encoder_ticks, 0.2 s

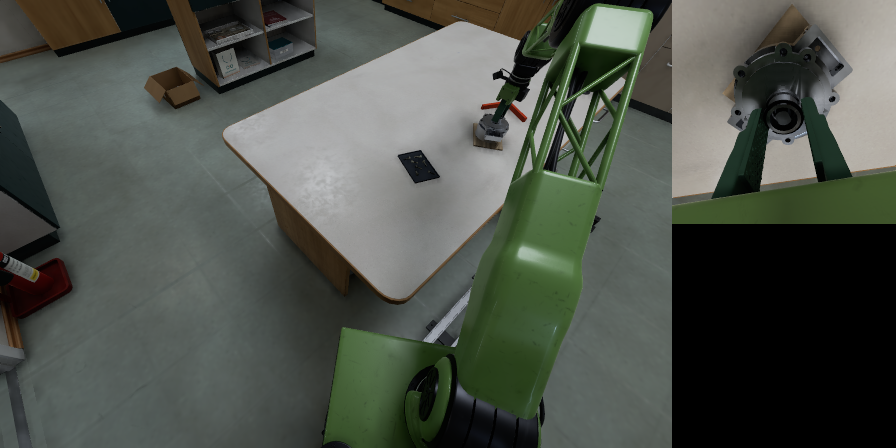R joints 13 56 68 0 57 -66, 1035 -230 84, 0 1 -100, 79 -61 0, 34. Torso joints 574. Base. Head 10 55. Camera 11 207 724, 57 10 -82, 17 -98 0
2198,2681,2826,2048,2691,1298,34,574,0,0,2048,2161,2673

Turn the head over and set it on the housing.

2199,2682,2826,2048,2690,1297,24,574,0,0,2048,2162,2673
